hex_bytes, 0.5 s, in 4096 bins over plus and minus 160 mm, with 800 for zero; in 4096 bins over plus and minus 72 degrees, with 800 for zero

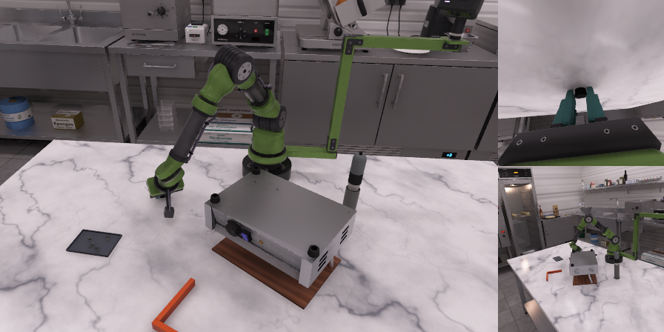R -256 647 867, -30 74 60, -90 0 -44, 23. Camera 666, 1 53 85, 100 -2 0

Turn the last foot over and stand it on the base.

77E83066480C8E97CED2D
